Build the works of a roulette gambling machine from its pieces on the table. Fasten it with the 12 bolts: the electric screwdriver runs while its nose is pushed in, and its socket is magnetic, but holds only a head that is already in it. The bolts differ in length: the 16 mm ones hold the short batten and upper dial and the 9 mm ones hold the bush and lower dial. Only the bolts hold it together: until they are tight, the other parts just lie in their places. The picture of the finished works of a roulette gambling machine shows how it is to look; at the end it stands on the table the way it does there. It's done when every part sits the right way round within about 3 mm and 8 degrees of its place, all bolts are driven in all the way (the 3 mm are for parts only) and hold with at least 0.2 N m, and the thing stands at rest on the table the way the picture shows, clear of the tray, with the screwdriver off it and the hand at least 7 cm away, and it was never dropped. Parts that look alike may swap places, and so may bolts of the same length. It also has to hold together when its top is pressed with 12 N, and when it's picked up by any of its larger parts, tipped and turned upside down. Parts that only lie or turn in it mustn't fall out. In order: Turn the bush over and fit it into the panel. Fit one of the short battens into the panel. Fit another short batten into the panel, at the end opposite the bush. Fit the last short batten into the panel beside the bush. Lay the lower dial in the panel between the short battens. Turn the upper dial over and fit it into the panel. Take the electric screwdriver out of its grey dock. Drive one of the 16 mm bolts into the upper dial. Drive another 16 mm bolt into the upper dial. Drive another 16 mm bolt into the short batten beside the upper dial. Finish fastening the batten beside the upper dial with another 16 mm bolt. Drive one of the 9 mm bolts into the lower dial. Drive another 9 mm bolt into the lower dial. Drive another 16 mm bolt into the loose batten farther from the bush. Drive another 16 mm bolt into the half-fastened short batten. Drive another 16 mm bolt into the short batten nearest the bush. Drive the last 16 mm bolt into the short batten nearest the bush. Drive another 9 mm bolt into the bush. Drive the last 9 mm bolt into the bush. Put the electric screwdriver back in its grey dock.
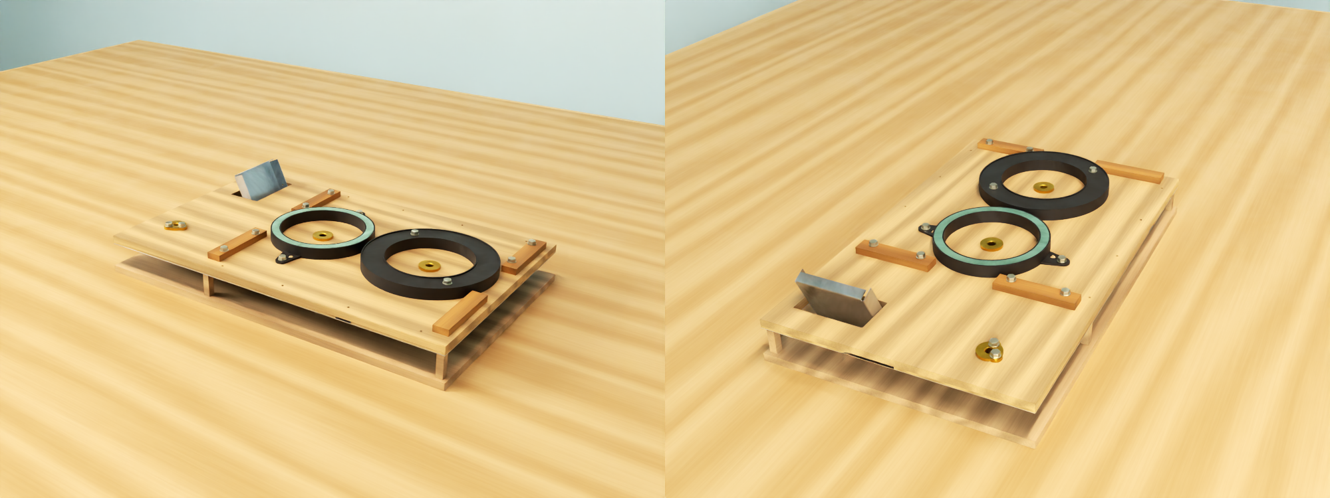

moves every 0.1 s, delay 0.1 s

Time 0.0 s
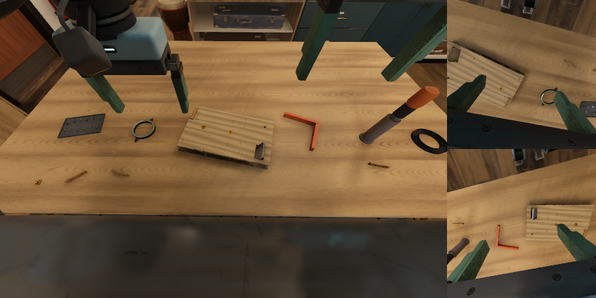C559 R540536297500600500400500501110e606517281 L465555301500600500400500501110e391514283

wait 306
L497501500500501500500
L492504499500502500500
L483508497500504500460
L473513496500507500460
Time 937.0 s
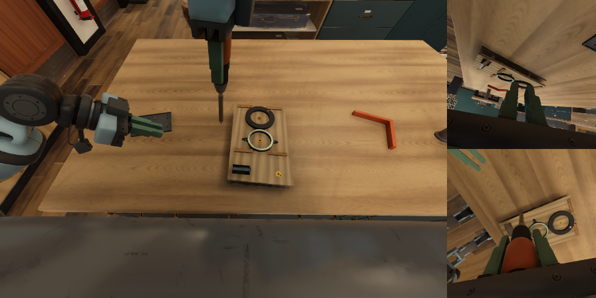C559 R500549320499600500527500596037e572511295 L463585313573565520459518589012e370576252

L518503503471480485500
R500500500 L517503502470481485500
L517502502469482485500
L517503502469483486500
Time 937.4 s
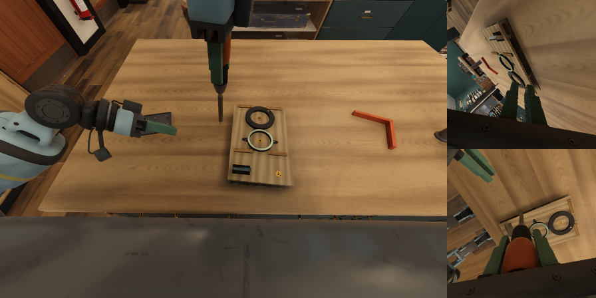C559 R500549320499600500527500596037e572511295 L471587314582555516446564555012e375582254

L517503503468484487500
L518503503467485487500
R500499499 L518503503467486487500
L517503504467487487500
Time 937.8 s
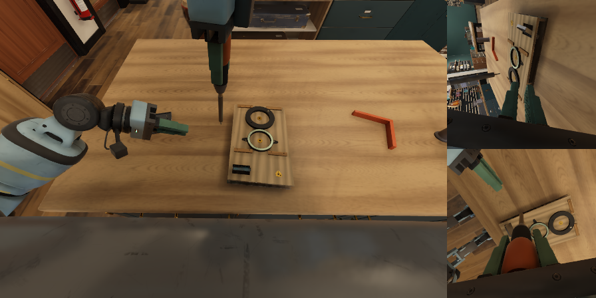C559 R500549320499600500527500596037e572511295 L478588316589544512455589504012e380588256

R500500499 L517503504465488488500e511509505
R500500500 L518503504465490488500
L518503504465491489500
L518503503464492489500
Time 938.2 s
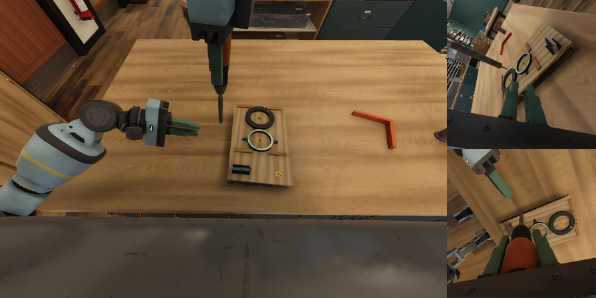C559 R500550320499600500527500596037e572511295 L486590318594532507475583451012e386592258

R500500500 L517502503465493490500
L517503502464494490500
L516503502464495491500
L516504502465496492500
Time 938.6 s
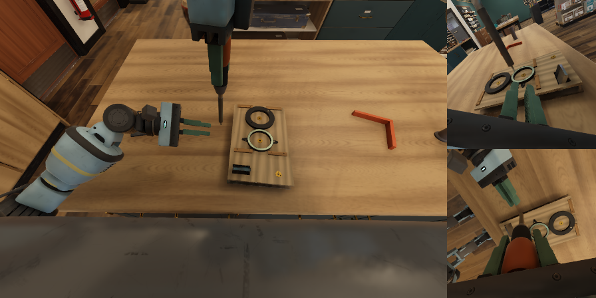C559 R500550320499600500527500596037e572511295 L494591319598520503493546412012e392596260

L514503502469497493500
L511502502475498494500
L507502501483499496500e504501503
R500500500 L504502501491500498500
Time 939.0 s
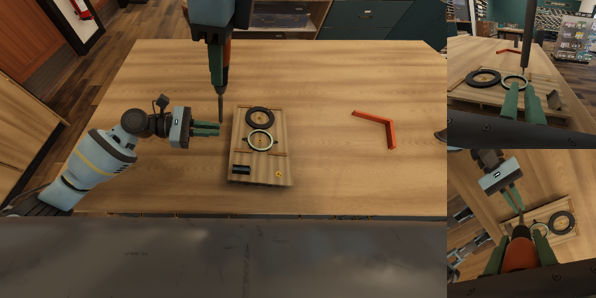C559 R500550320499600500527500596037e572511295 L499592320600510500499505400012e396599261

hold
hold
hold
hold
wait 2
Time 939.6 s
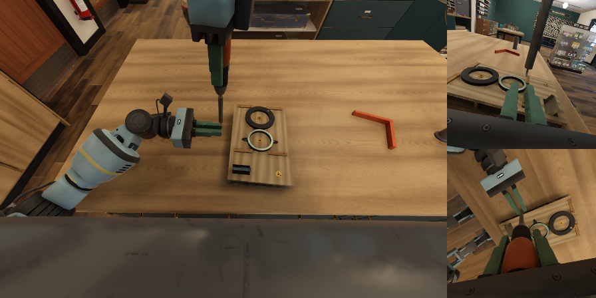C559 R500550320499600500527500596037e572511295 L500593320600509499499500400012e396598262

hold
hold
hold
hold
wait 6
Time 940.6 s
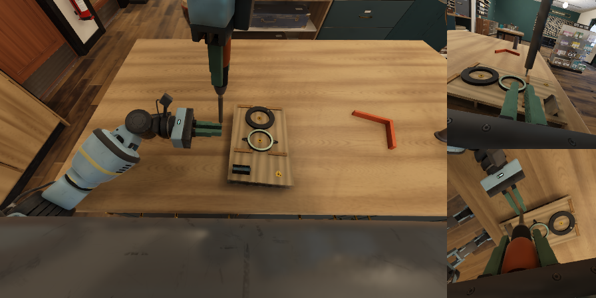C559 R500550320499600500527500596037e572511295 L500593320600509499499500400012e396598262

hold
hold
hold
hold
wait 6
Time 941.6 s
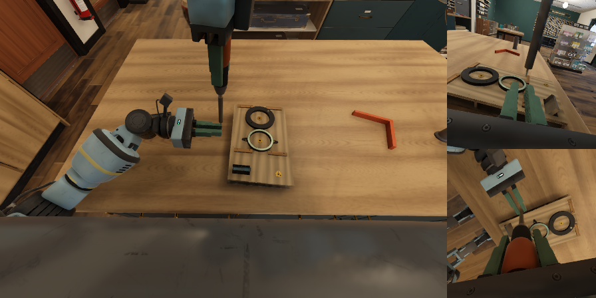C559 R500550320499600500527500596037e572511295 L500593320600509499499500400012e396598262

hold
hold
hold
hold
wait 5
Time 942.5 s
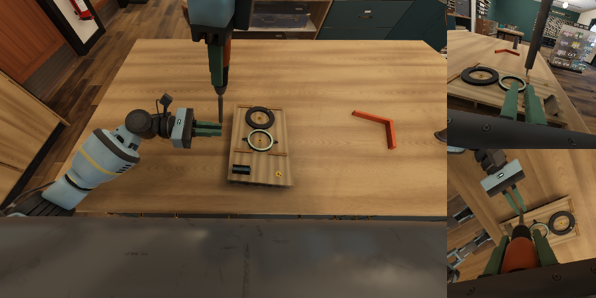C559 R500550320499600500527500596037e572511295 L500593320600509499499500400012e396598262

hold
hold
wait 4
L500499499
L500497499
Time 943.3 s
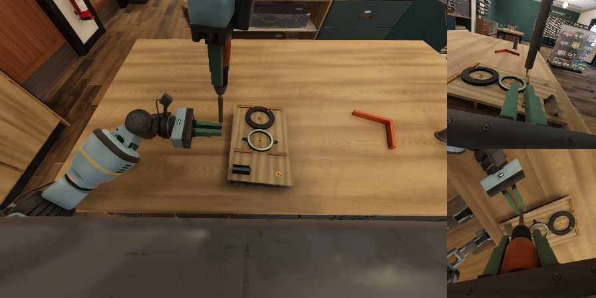C559 R500550320499600500527500596037e572511295 L500592320600509499499500400012e396598262

L501496500
L501495500
L501494499
L501494500
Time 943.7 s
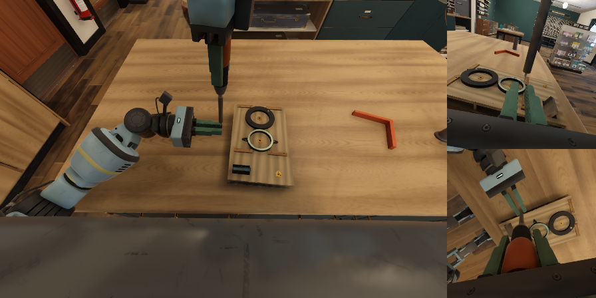C559 R500550320499600500527500596037e572511295 L500590320600509499499500400012e396598262

L501494501
L500494501
L500494500
L500495499
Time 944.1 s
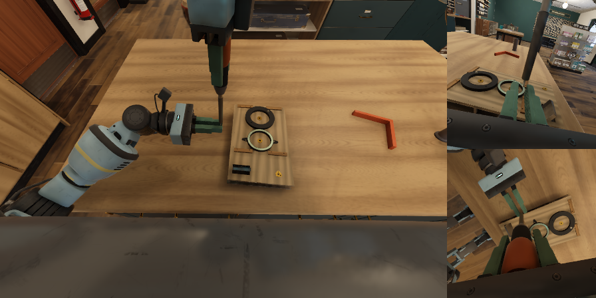C559 R500550320499600500527500596037e572511295 L501588320600509499499500400012e396597263

L500496499
L500497499
L499497500
hold
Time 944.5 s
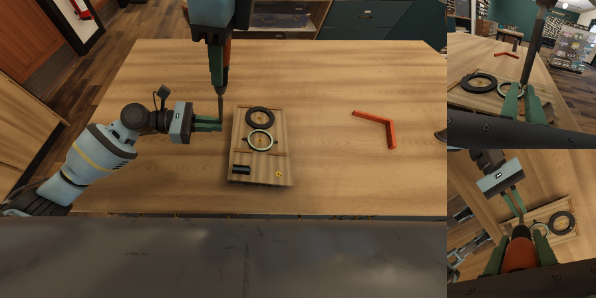C559 R500550320499600500527500596037e572511295 L500586320600509499499500400012e395596264

hold
hold
hold
hold
hold
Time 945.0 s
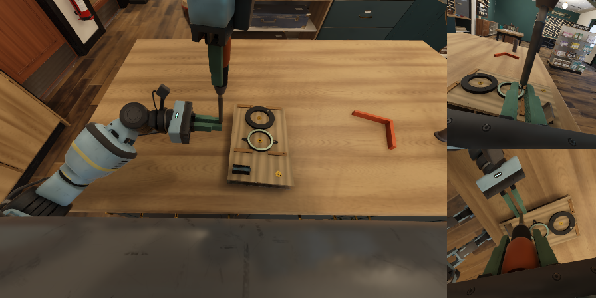C559 R500550320499600500527500596037e572511295 L500586320600509499499500400012e395596264

hold
hold
hold
hold
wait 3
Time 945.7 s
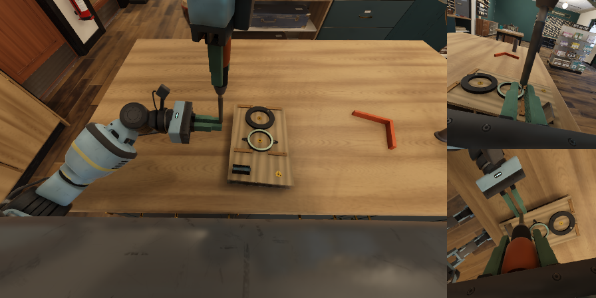C559 R500550320499600500527500596037e572511295 L500586320600509499499500400012e395596264

hold
hold
hold
hold
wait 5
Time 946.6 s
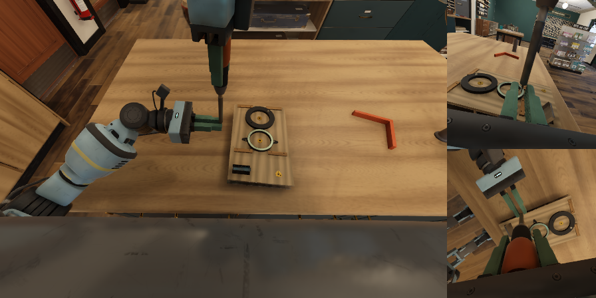C559 R500550320499600500527500596037e572511295 L500586320600509499499500400012e395596264

hold
hold
hold
hold
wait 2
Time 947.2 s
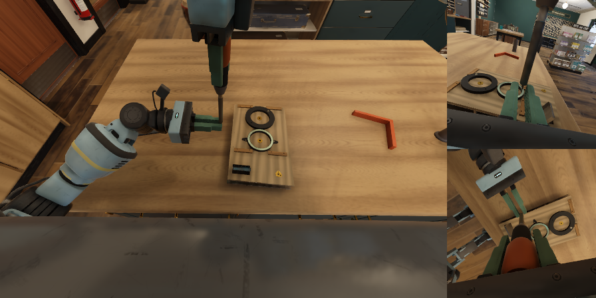C559 R500550320499600500527500596037e572511295 L500586320600509499499500400012e395596264

hold
hold
hold
hold
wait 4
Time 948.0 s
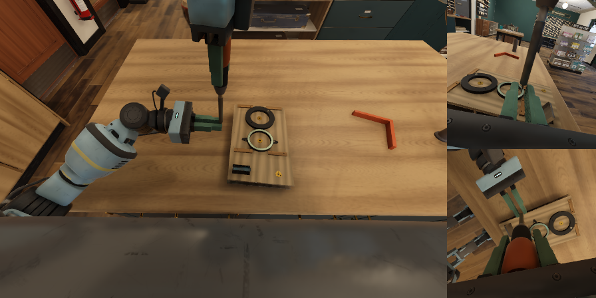C559 R500550320499600500527500596037e572511295 L500586320600509499499500400012e395596264

hold
L502500499
L503500499500500500488
hold
L501500500
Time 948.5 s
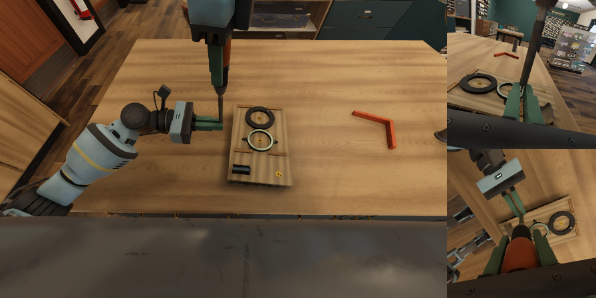C559 R500550320499600500527500596037e572511295 L501587320600509499499500400002e396596264

hold
hold
hold
hold
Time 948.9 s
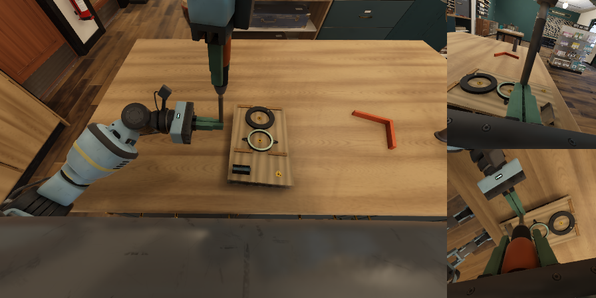C559 R500550320499600500527500596037e572511295 L501587320600509499499500400001e396596264

hold
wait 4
L500500500
L500501500
L500502500
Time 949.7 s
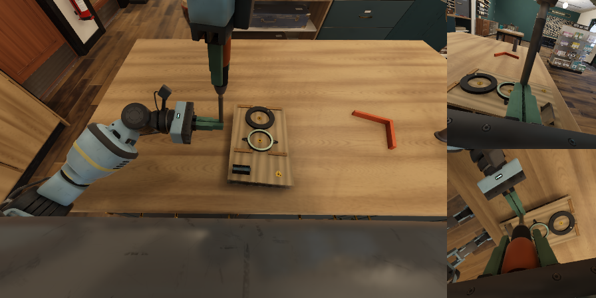C559 R500550320499600500527500596037e572511295 L501587320600509499499500400002e396596264

L500502500
L500502500
hold
hold
hold
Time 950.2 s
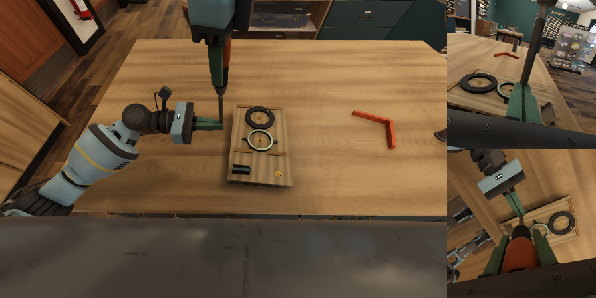C559 R500550320499600500527500596037e572511295 L501587320600509499499500400002e396597264

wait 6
L500502500
L501503500
L501504500
L500504500
L500504500
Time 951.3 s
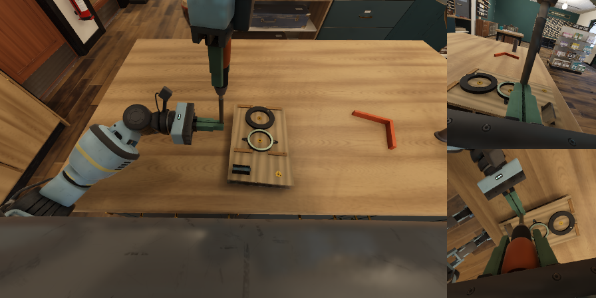C559 R500550320499600500527500596037e572511295 L501588320600509499499500400002e396597264

hold
hold
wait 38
L500501500
L500503500500500498500
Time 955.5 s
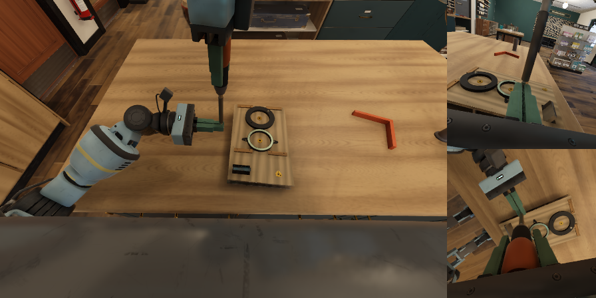C559 R500550320499600500527500596037e572511295 L501589320600509499499500400002e396597263

L500506500499500497500
L500506499499500497500
L500506499500500497500
L500506500500500497500
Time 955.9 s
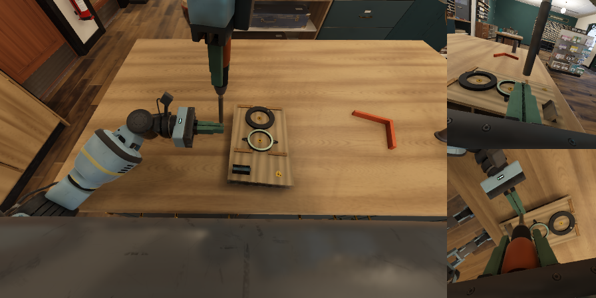C559 R500550320499600500527500596037e572511295 L501591320600504499499500400002e398600261

L501505500500500498500
L501503499500500499500
hold
hold
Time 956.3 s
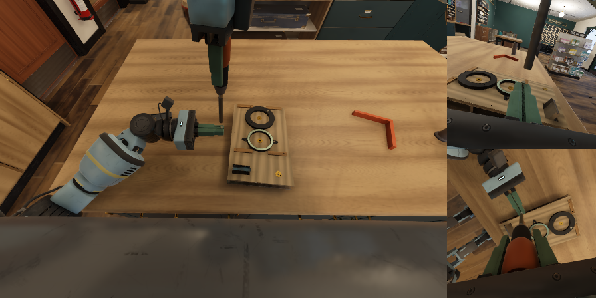C559 R500550320499600500527500596037e572511295 L502593320600502499499500400002e399602260

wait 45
L500499500
L500497500
L500495500
L500493500
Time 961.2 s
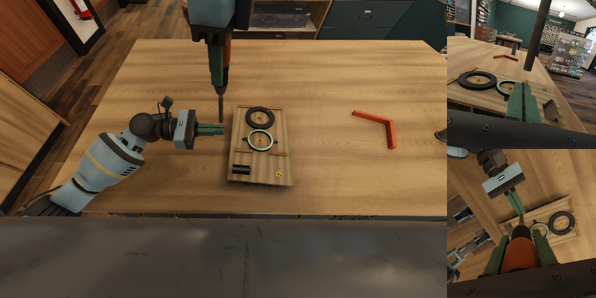C559 R500550320499600500527500596037e572511295 L502592320600502499499500400002e399601261

L500493500
L500493500
L499493500
L499494501
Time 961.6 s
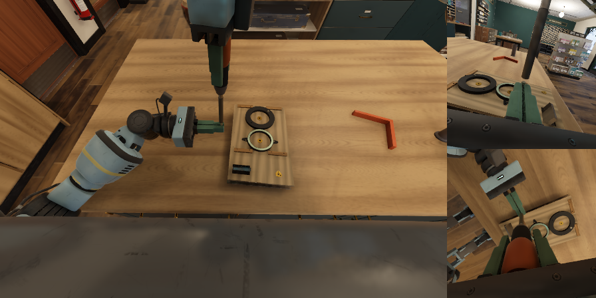C559 R500550320499600500527500596037e572511295 L502588320600502499499500400002e398600261

L500496501
hold
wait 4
L500500499
L500499499
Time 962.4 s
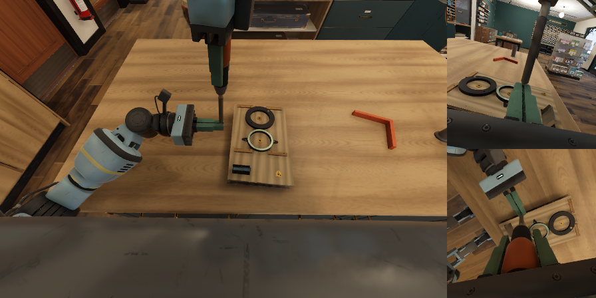C559 R500550320499600500527500596037e572511295 L502587320600502499499500400002e398600262

L500498499
L500496499
L500494499
R500499500 L500493499
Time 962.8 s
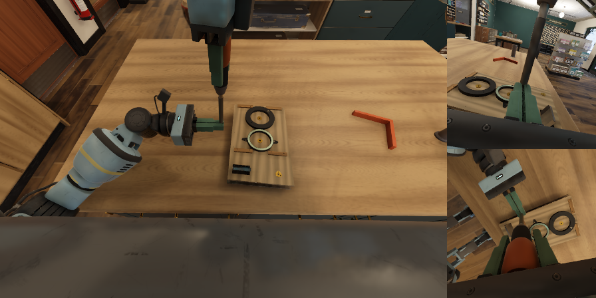C559 R500550320499600500527500596037e572511295 L501587320600502499499499400001e398599262

L500493499
L500494500
L500497500
L500501500
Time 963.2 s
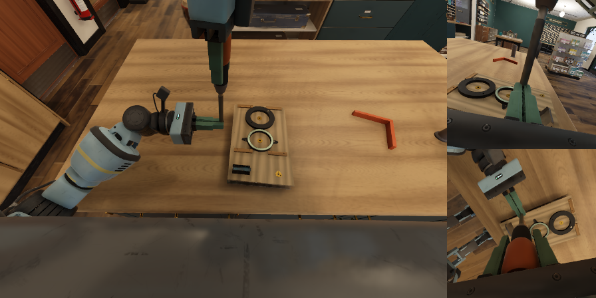C559 R500549320499600500527500596037e571511295 L501585320600503499499499400002e397598263

L500503501
L500502501
L500501500
hold
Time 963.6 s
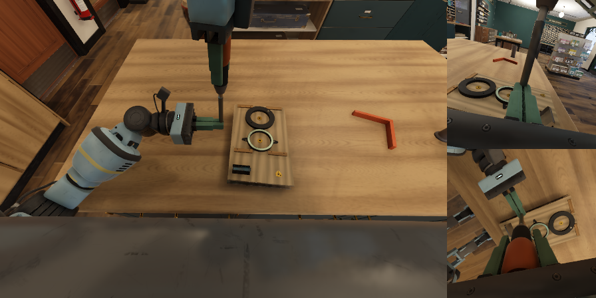C559 R500550320499600500527500596037e572511295 L501586320600502499499500400002e398599262

hold
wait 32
L500500500500500500514
L500500500500500500509
hold
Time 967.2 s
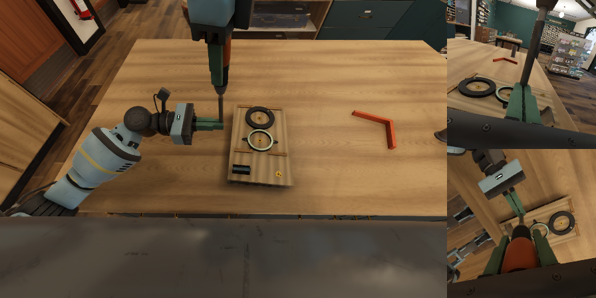C559 R500550320499600500527500596037e572511295 L501586320600502499499500400010e398599262

hold
hold
R500497500 L497500499
R500495500 L494499499
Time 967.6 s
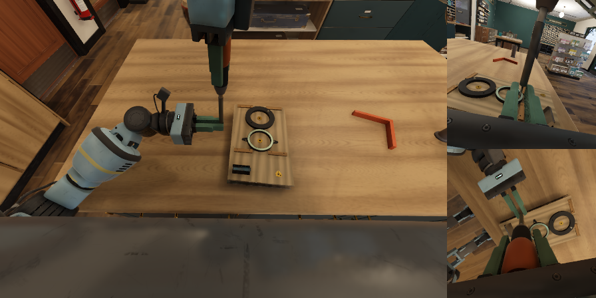C559 R500550320499600500527500596037e572511295 L501586320600502499499500400011e397599262

R500493500 L491500500
R500491500 L490501501501500501503
R504492503 L487503505505500504500
R510494507 L482505509509501509495
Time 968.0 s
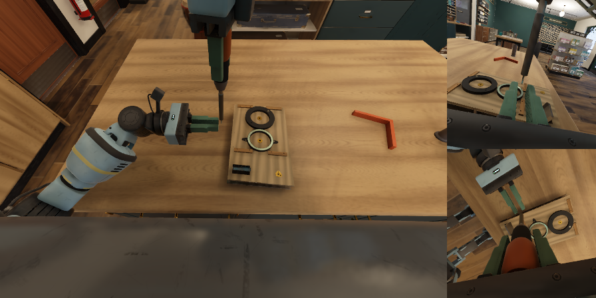C559 R501547320499600500527500596037e572510295 L496586320600505499499503400014e395598261

R515500511 L477510515514502515500
R518508514 L473514520519503520500
R520513515 L469516523522505524500
R520513515 L468515524523507526500
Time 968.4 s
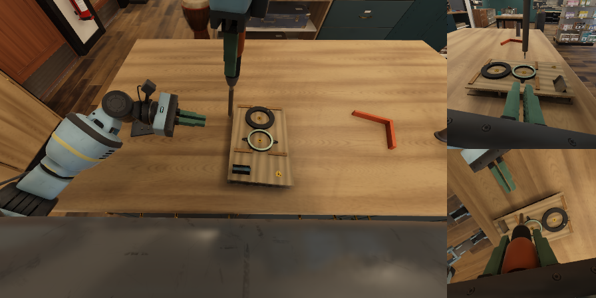C559 R508550326499600500527500596037e577513295 L485592329594533500490528405008e389588267

R520514515 L467515525523510527500
R521517517 L466516525522513528500
R521518517500500501500 L465516525520514528500
R520517516 L464515526519516528500e504473520
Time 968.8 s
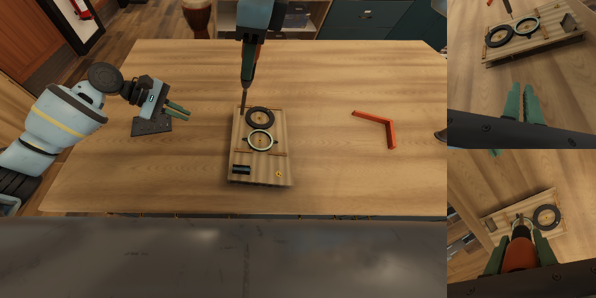C559 R517557333499600500527500596037e583518295 L470599340573569501457547423008e389577275

R519516515 L464514526517518528500
R518516513 L464514526514519527500
R514515510 L465514524511520526500
R511513508 L466513522510520526500
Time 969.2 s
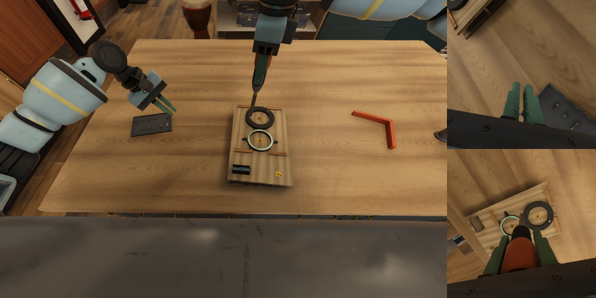C559 R525565339498600500527500596037e588523295 L453605351540592503421536451008e393567284

R508509506 L473514518507517522500
R505506504 L482515514504513516500
R503504502 L491515509503508510500
R502503501 L497515504
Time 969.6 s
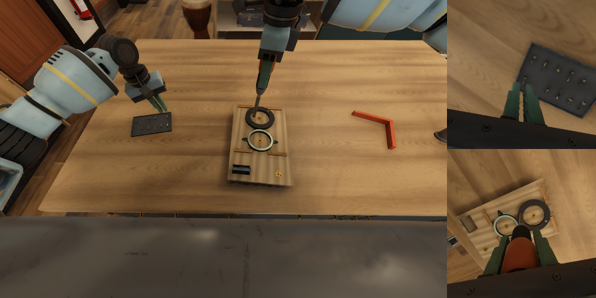C559 R528569341498600500527500596037e589525295 L445612357516599504406517471008e398564288

R501501500 L501512501
R500500500 L501508500500500500500
L501504500
hold
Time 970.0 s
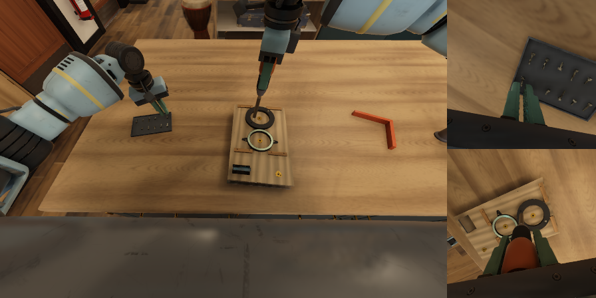C559 R528569341498600500527500596037e590525295 L445615358516599504406516471008e399565288

hold
hold
hold
hold
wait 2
